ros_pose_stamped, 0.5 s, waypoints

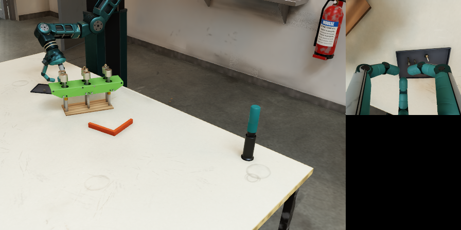R 71 -471 814, 9 -1 -100, -100 1 -9, 21, tips 0 -18 136, 17 10 137, -16 9 136. Base. Camera 1596 -1465 1572, -56 69 -46, 76 65 5
pose: {position: {x: 0.0708, y: -0.4711, z: 0.8136}, orientation: {x: -0.702, y: 0.711, z: -0.032, w: 0.028}}
gripper: {position: 0.0208}
thumb: {thumb_x: 0.0000, thumb_y: -0.0183, thumb_z: 0.1364}
index: {index_x: 0.0165, index_y: 0.0095, index_z: 0.1366}
middle: {middle_x: -0.0162, middle_y: 0.0094, middle_z: 0.1361}
base: {forward: 0.0000, left: 0.0000, turn_left: 0.000}

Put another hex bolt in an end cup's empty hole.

pose: {position: {x: 0.0559, y: -0.4709, z: 0.7893}, orientation: {x: -0.711, y: 0.704, z: 0.002, w: 0.001}}
thumb: {thumb_x: 0.0000, thumb_y: -0.0188, thumb_z: 0.1365}
index: {index_x: 0.0163, index_y: 0.0096, index_z: 0.1366}
middle: {middle_x: -0.0159, middle_y: 0.0098, middle_z: 0.1362}
